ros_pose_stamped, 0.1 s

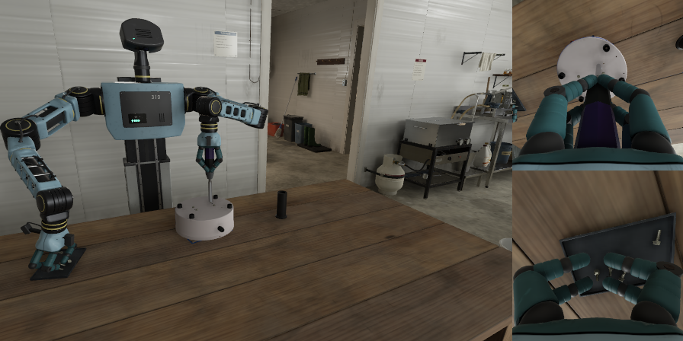R 510 -341 768, -9 -17 -98, -88 48 0, 15, tips 19 -16 107, 19 15 107, -19 14 107, -19 -14 107. L 423 163 993, 1 -2 -100, 33 94 -2, 0, tips 20 7 128, 19 -8 129, -19 -6 129, -19 8 129. Base. Camera 1443 -146 1320, -86 42 -30, 43 90 2
right_pose: {position: {x: 0.5099, y: -0.3408, z: 0.7681}, orientation: {x: 0.508, y: -0.856, z: 0.050, w: 0.085}}
right_gripper: {position: 0.0146}
right_thumb: {thumb_x: 0.0186, thumb_y: -0.0160, thumb_z: 0.1074}
right_index: {index_x: 0.0186, index_y: 0.0148, index_z: 0.1071}
right_middle: {middle_x: -0.0186, middle_y: 0.0142, middle_z: 0.1070}
right_ring: {ring_x: -0.0186, ring_y: -0.0142, ring_z: 0.1069}
left_pose: {position: {x: 0.4232, y: 0.1631, z: 0.9925}, orientation: {x: 0.168, y: 0.986, z: -0.011, w: 0.007}}
left_gripper: {position: 0.0000}
left_thumb: {thumb_x: 0.0198, thumb_y: 0.0074, thumb_z: 0.1283}
left_index: {index_x: 0.0186, index_y: -0.0078, index_z: 0.1292}
left_middle: {middle_x: -0.0186, middle_y: -0.0064, middle_z: 0.1286}
left_ring: {ring_x: -0.0186, ring_y: 0.0082, ring_z: 0.1291}
base: {forward: 0.0000, left: 0.0000, turn_left: 0.000}

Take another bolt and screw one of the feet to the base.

right_pose: {position: {x: 0.5091, y: -0.3395, z: 0.7593}, orientation: {x: 0.474, y: -0.875, z: 0.046, w: 0.087}}
right_gripper: {position: 0.0051}
right_thumb: {thumb_x: 0.0186, thumb_y: -0.0120, thumb_z: 0.1054}
right_index: {index_x: 0.0186, index_y: 0.0091, index_z: 0.1041}
right_middle: {middle_x: -0.0186, middle_y: 0.0082, middle_z: 0.1040}
right_ring: {ring_x: -0.0186, ring_y: -0.0082, ring_z: 0.1040}
left_pose: {position: {x: 0.4236, y: 0.1638, z: 0.9898}, orientation: {x: 0.168, y: 0.986, z: -0.011, w: 0.006}}
left_thumb: {thumb_x: 0.0181, thumb_y: -0.0032, thumb_z: 0.1233}
left_index: {index_x: 0.0186, index_y: 0.0141, index_z: 0.1164}
left_middle: {middle_x: -0.0186, middle_y: 0.0132, middle_z: 0.1170}
left_ring: {ring_x: -0.0186, ring_y: -0.0131, ring_z: 0.1169}
base: {forward: -0.0001, left: 0.0000, turn_left: 0.000}
